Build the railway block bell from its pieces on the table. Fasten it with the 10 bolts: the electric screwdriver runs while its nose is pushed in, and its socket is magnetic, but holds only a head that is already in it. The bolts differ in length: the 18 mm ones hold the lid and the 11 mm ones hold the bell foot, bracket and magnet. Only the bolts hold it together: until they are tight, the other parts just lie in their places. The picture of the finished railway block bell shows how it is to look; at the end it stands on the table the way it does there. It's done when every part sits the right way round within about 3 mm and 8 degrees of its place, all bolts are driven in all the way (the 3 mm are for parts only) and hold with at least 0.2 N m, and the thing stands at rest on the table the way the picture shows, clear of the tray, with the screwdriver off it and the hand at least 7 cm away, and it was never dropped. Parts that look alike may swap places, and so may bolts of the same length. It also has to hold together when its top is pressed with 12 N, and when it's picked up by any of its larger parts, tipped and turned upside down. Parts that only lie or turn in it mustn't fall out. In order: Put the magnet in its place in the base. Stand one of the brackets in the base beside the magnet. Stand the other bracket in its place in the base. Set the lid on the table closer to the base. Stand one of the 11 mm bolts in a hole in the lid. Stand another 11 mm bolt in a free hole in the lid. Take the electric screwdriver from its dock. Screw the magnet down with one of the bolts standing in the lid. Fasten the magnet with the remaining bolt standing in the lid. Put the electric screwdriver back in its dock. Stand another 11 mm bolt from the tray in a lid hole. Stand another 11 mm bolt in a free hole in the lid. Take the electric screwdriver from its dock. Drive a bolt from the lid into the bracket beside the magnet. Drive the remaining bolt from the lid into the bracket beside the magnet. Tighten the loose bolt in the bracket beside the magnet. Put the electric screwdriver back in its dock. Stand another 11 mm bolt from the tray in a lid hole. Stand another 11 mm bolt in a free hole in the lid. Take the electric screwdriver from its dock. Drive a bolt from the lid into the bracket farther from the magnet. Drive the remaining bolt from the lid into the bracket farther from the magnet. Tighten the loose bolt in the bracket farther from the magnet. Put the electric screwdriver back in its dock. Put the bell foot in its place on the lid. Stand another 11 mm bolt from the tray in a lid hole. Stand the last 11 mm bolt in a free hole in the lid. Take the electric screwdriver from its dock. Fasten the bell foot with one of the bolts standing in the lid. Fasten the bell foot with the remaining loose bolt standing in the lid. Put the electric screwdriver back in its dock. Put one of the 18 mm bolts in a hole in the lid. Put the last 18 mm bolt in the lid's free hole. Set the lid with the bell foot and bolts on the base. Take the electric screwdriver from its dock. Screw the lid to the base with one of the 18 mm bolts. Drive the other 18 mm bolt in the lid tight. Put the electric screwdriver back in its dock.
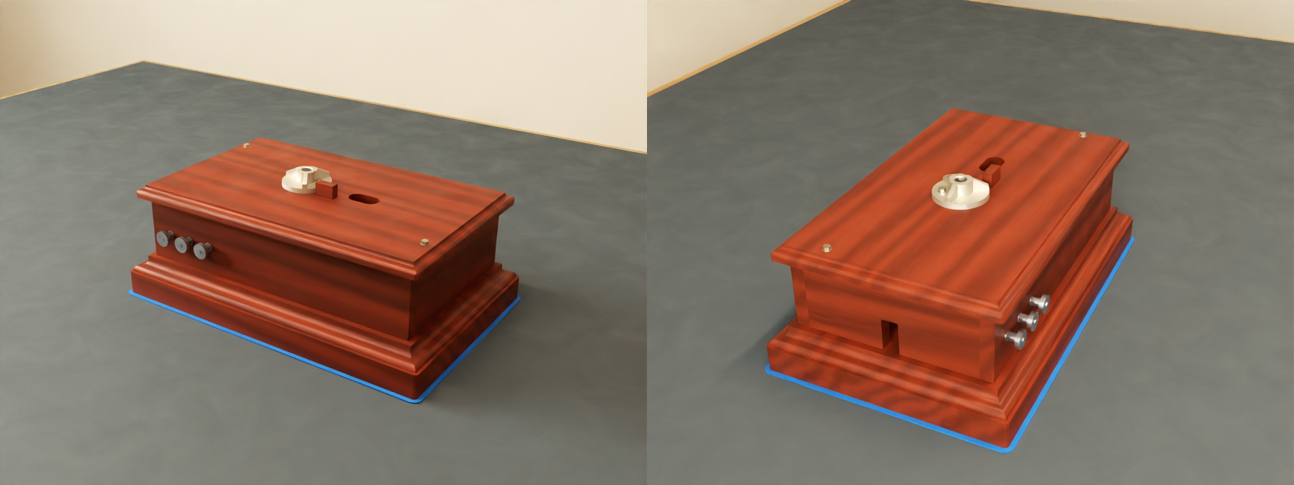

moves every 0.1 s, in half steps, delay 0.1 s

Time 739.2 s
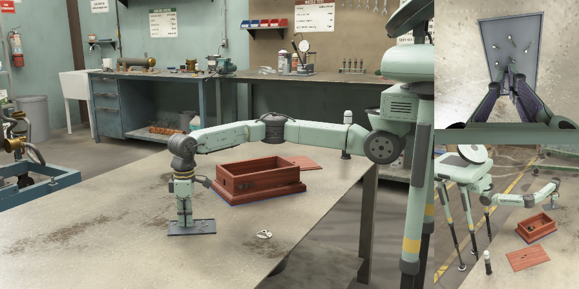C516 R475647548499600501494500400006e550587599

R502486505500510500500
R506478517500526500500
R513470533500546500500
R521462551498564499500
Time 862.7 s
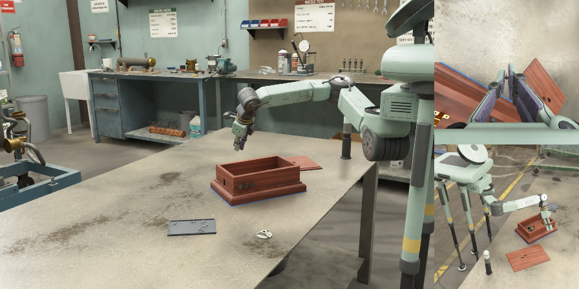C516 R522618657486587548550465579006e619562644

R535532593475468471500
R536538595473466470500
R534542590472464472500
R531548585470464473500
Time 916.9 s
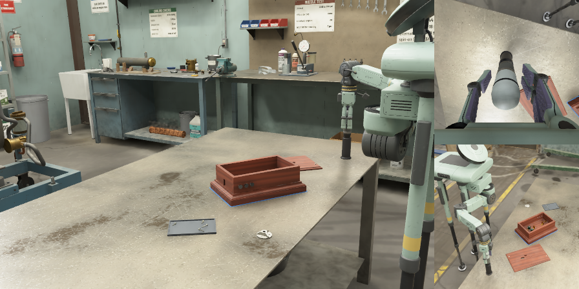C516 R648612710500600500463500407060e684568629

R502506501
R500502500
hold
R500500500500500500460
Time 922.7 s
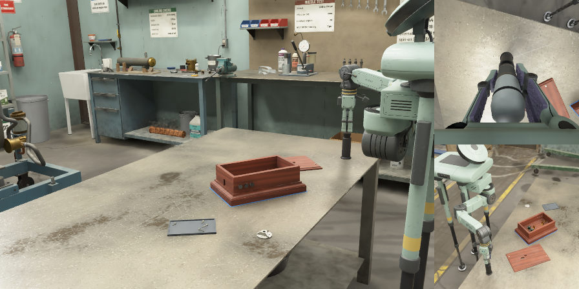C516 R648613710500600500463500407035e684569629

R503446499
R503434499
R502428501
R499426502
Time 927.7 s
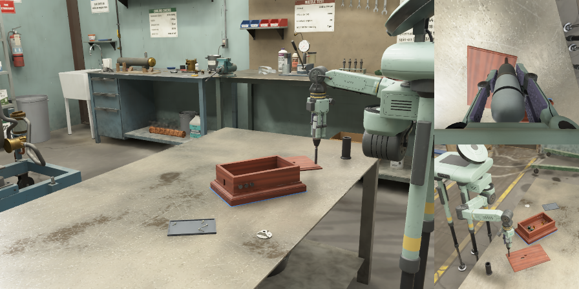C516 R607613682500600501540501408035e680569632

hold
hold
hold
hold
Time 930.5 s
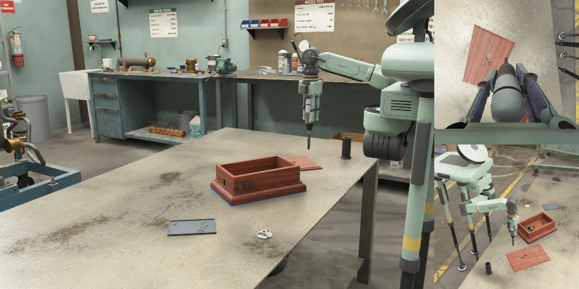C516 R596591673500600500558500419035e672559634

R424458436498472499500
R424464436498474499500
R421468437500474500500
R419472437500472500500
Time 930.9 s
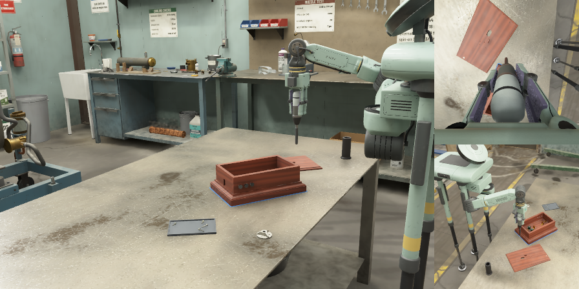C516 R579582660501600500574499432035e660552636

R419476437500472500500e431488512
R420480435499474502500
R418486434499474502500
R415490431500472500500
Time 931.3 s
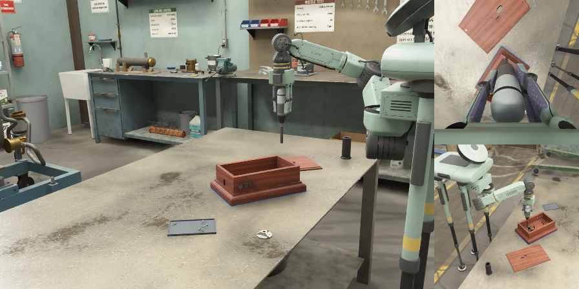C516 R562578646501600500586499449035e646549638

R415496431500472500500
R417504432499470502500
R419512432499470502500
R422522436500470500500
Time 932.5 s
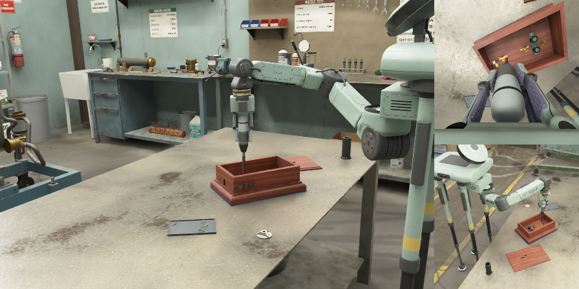C516 R525598615501600500600499498035e609556640

R502514501
R500504500
R500500500
hold
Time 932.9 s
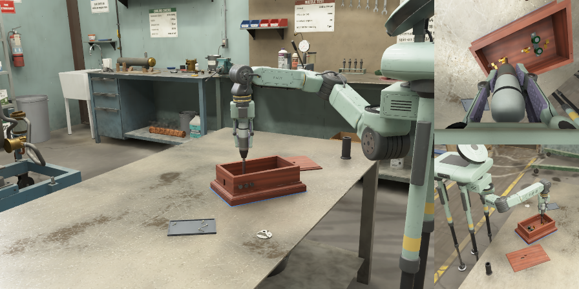C516 R525602615501600500600499498035e609558640

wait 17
R500498500
hold
hold
hold
hold
R500500500
R498506499
R500506500
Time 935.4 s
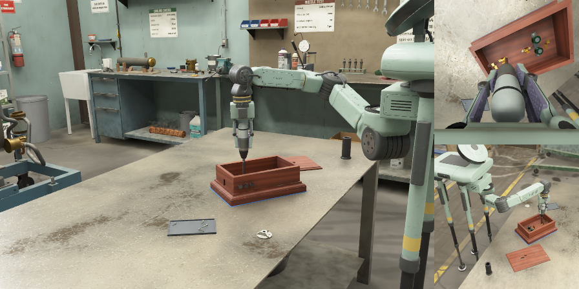C516 R524603615501600500600499498035e609558641

hold
hold
hold
hold
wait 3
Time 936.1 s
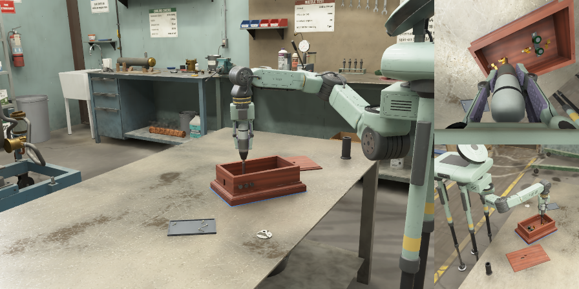C516 R525604615501600500600499498035e609558641

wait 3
R501498498
R501500498
R500504500
R500506500
R500506500
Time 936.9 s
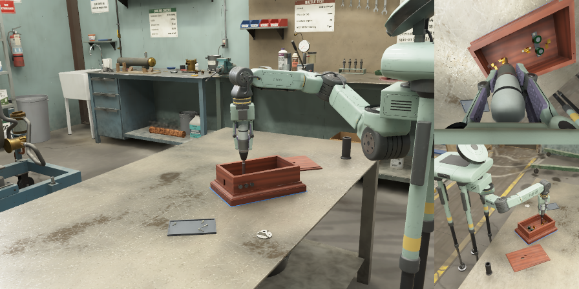C516 R525605615501600500600499498035e609558641

R500508500
R500508500
R500508500
hold
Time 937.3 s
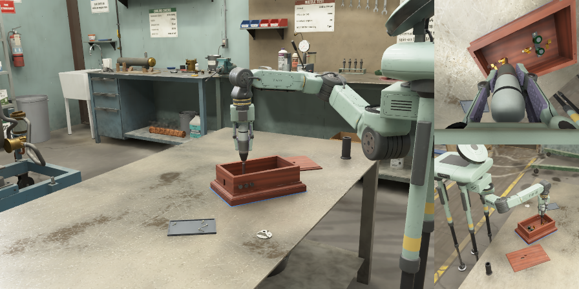C516 R525605615501600500600499498035e609559641

R500506500
hold
R500506500
hold
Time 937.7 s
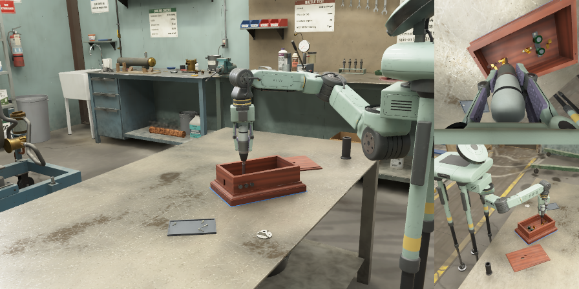C516 R525605615501600500600499498035e609559641

hold
hold
R500506500
hold
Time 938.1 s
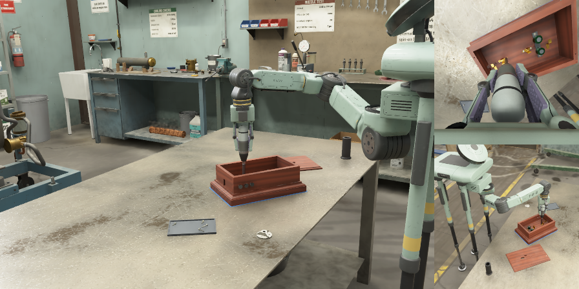C516 R525606615501600500600499498035e609559641

hold
hold
hold
hold
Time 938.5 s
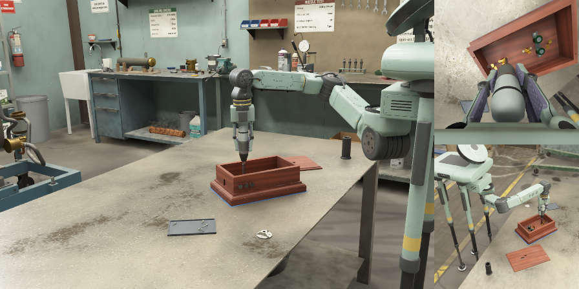C516 R525606615501600500600499498035e609559641

hold
R500506500
hold
hold
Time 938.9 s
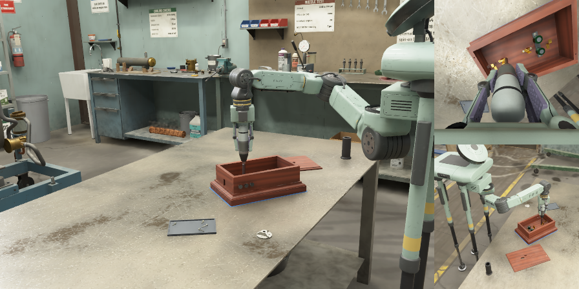C516 R525606615501600500600499498035e609559641

hold
hold
hold
R500502500
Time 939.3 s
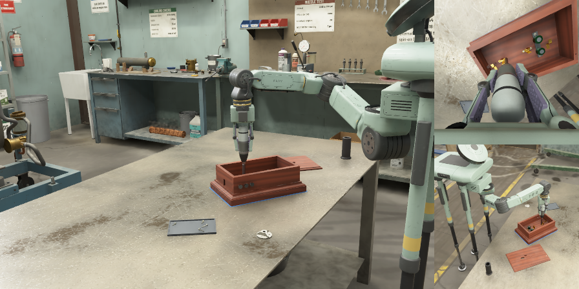C516 R525606615501600500600499498035e609559641

R500500500
R500496500
R500492500
R500482500
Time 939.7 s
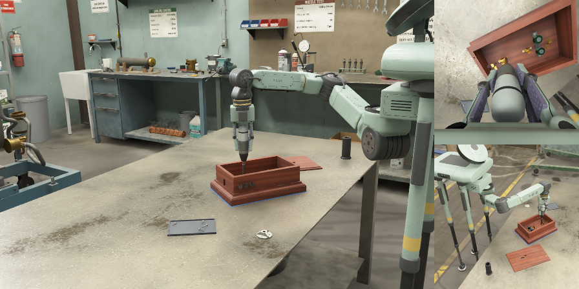C516 R525605615501600500600499498035e609559641

R500470500
R502460507500504500500
R502452516500510500500
R505444532500514500500
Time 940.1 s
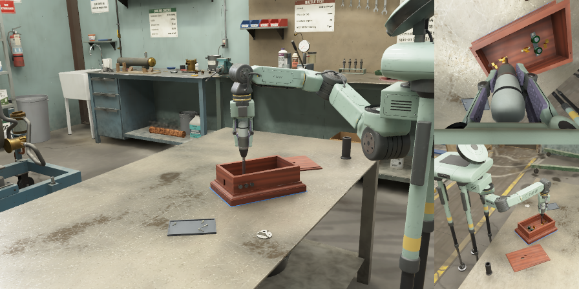C516 R525600616502600500600498497035e609556640

R509436549500520500500
R512442564500524500500
R515450577500526500500
R517462588502528501500e515494501
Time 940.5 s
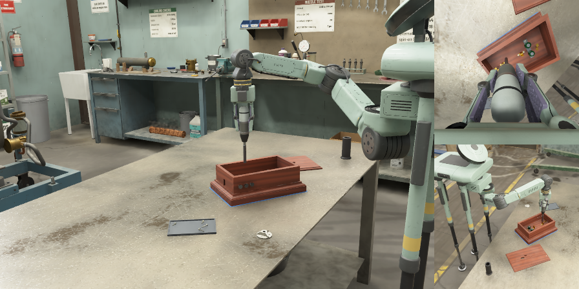C516 R526588626501600499599498483035e612551638

R517474595502528501500
R518484599500528500500
R519492602500528500500
R519500602503528499500
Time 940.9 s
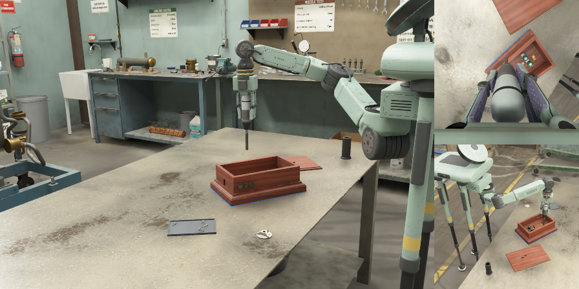C516 R530582645501600498593498463035e614550639

R519506600503528499500
R516514598502528501500
R516522598502526501500
R515532596502526501500
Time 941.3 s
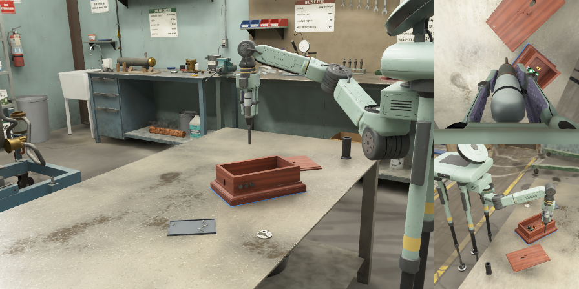C516 R534584670501600498582498442035e612553639

R514540587502526501500
R513552578502526501500
R512560569502526501500
R507560554502522501500
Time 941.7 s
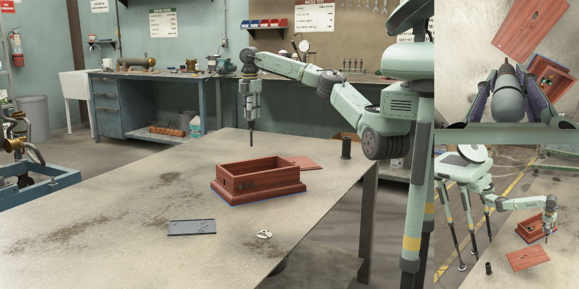C516 R537592686501600498571498429035e609557641

R503548536503516499500
R500534517503510499500
R500518506
R501508503
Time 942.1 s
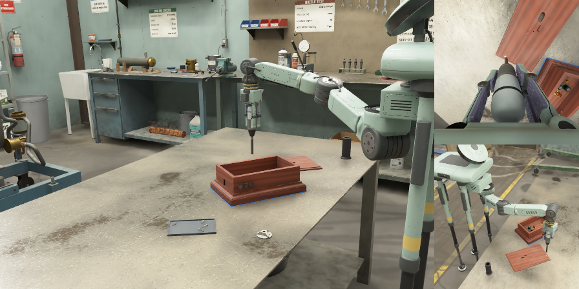C516 R538603695501600499561498421035e607563642

R500504500
hold
hold
hold
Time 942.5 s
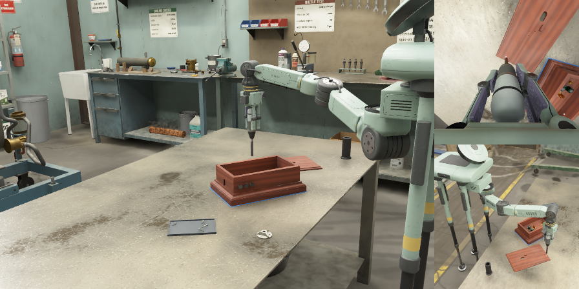C516 R538605695501600499561499420035e608564643

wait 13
R500502500
R500514500
R500526500
R500534500
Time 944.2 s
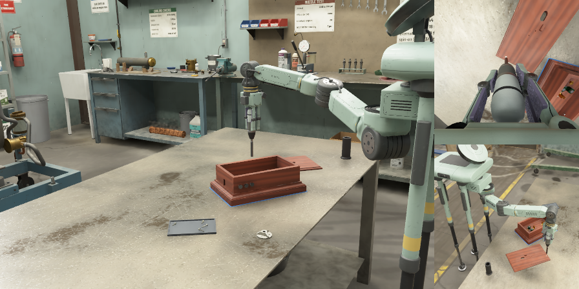C516 R538607695501600499561499420035e608565643

R500530500
R500520500
R500510500
R498510499
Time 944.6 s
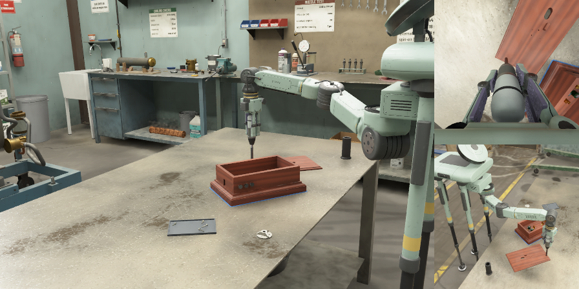C516 R538613695501600499561499420035e610567644

R498510499
R500510500
hold
hold
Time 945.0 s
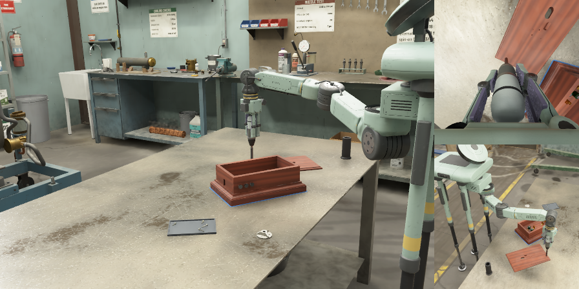C516 R538614695501600499561499421035e610568644

hold
hold
hold
hold
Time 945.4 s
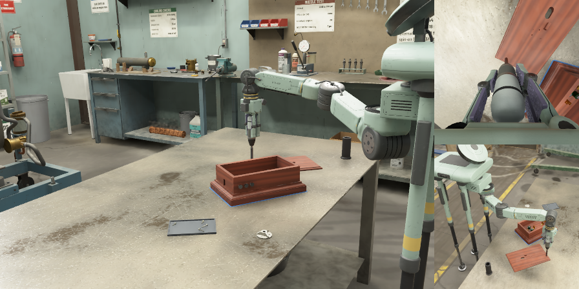C516 R538614695501600499561499421035e610568644

hold
hold
hold
hold
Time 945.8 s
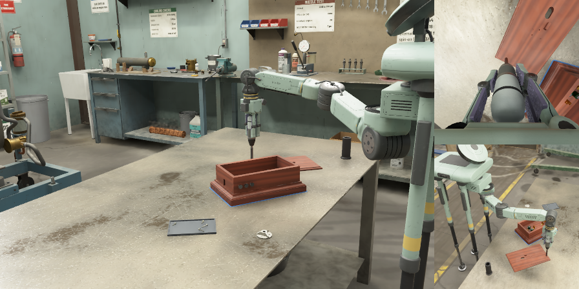C516 R538614695501600499561499421035e610568644

R500504500
R500502500
R500498500
R500494500
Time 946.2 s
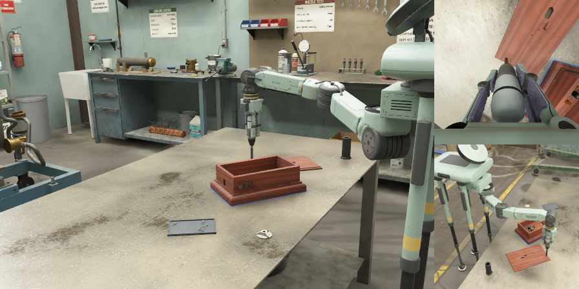C516 R538613695501600499561499421035e610568644

R500488500
R500478500
R499472497
R498468495500496500500
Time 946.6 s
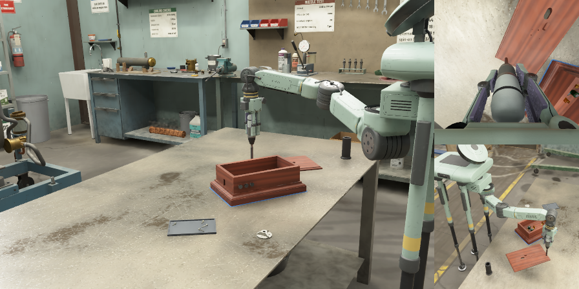C516 R538611695501600499561499420035e610567644

R497464486500492500500
R493452469500486500500
R489444451500480500500
R485442434500474500500
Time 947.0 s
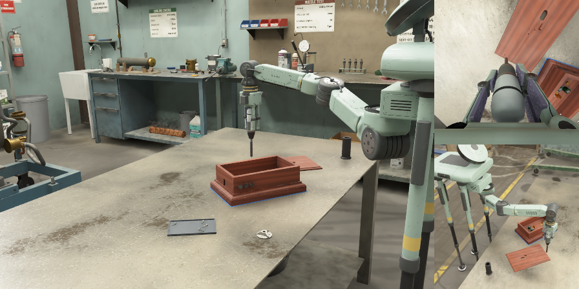C516 R537604692501600499565499424035e609563642

R482446420500472500500
R480450409500472500500
R479458404498472499500
R476464401498472499500
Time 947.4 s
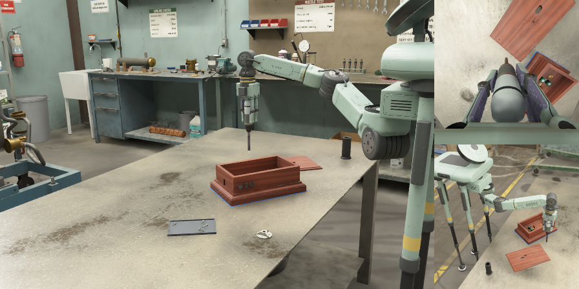C516 R533592675501600500579499439035e613556641

R475468403498474499500
R477474399498474499500
R476478396498472499500e490492494
R474482396498472499500
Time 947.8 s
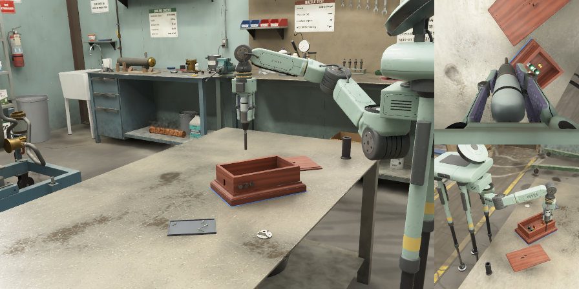C516 R528586654501600500590499456035e613551639

R473486397498472499500
R475492398499472502500
R477502403499470502500
R480516409498468499500
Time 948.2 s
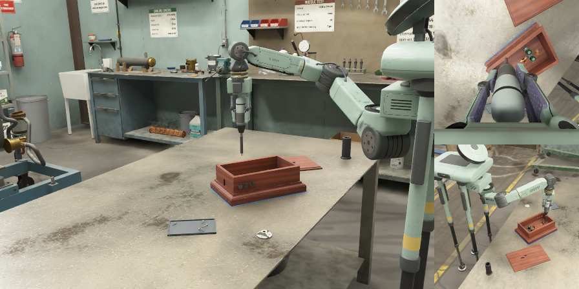C516 R523583632501600500597499476035e608550637

R482532420498470499500
R486544441498478499500
R492550465498484499500
R496554483
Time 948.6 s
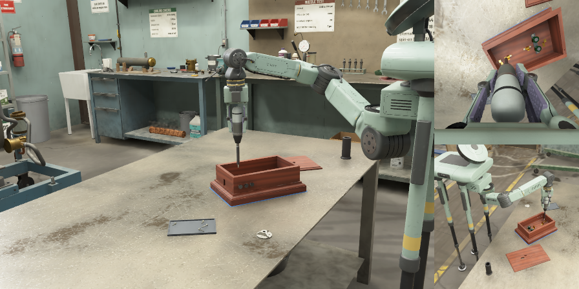C516 R519590615502600500600498497035e603552636

R498548495499498502500
R500536500
R500524500e500520506
R500514500
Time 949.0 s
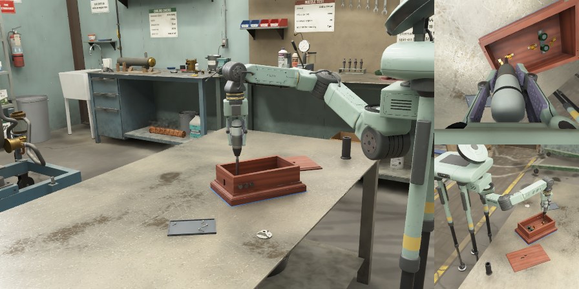C516 R519600613501600500600499501035e603556638

R500504500
hold
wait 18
R501498503
R501500503
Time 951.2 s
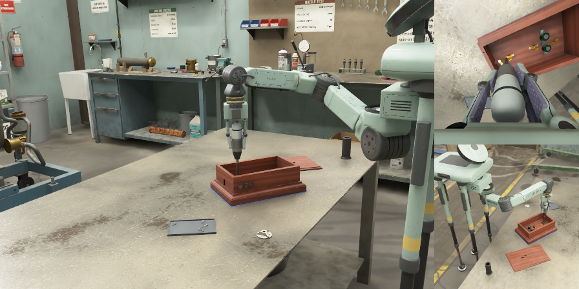C516 R519603613501600500600499500035e603558639

hold
hold
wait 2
R500502500
R500506500
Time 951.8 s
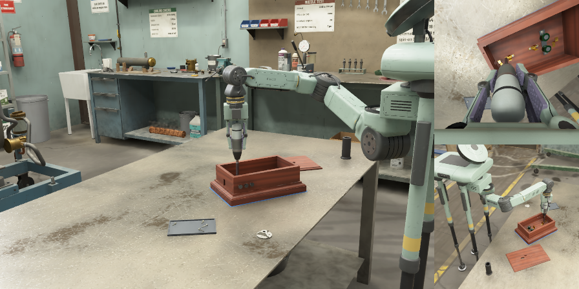C516 R519603613501600500600499500035e603559639

hold
hold
hold
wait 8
R503498499
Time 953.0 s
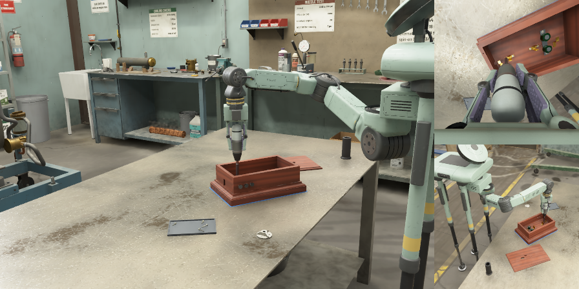C516 R519604613501600500600499500035e603559639

R503502499
R500506500
R500506500
R502506501
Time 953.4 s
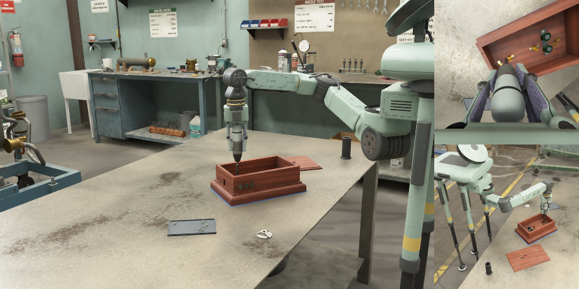C516 R519605613501600500600499500035e603559639

hold
R500506500
R500506500
hold
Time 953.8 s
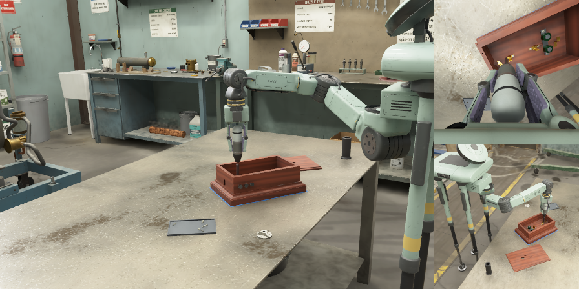C516 R519605613501600500600499501035e604560640

R500506500
hold
hold
R499506502
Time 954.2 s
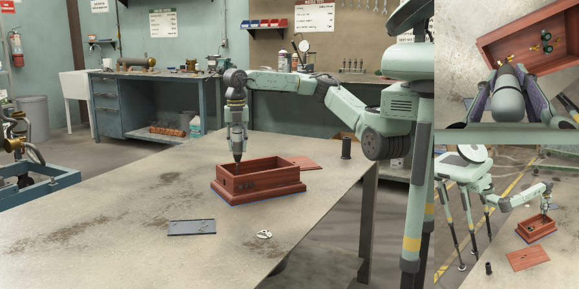C516 R519605613501600500600499501035e603560639

hold
R500508500
hold
hold
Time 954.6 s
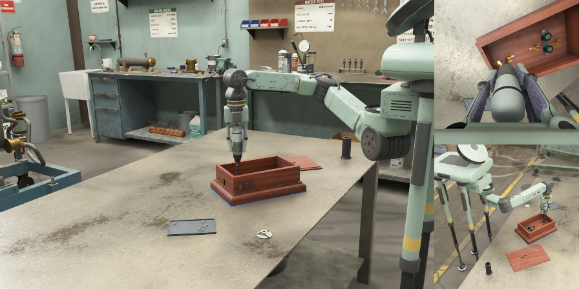C516 R519606613501600500600499501035e603560639

hold
hold
hold
hold
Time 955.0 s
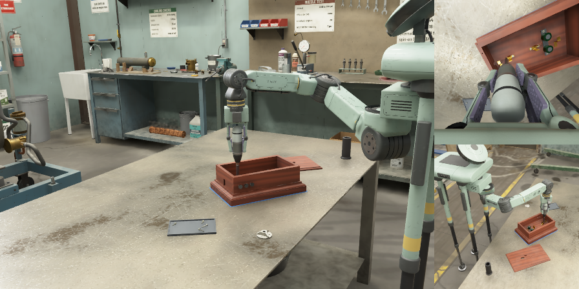C516 R519606613501600500600499501035e603560640

hold
hold
hold
R500508500
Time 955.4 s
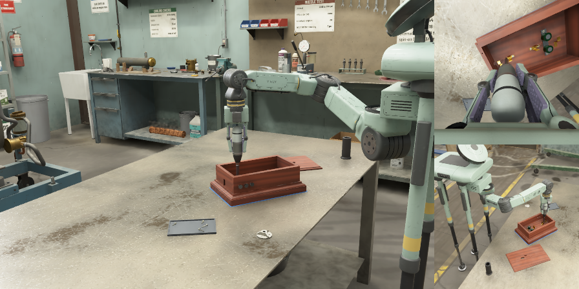C516 R519606613501600500600499501035e603560640

hold
hold
hold
hold
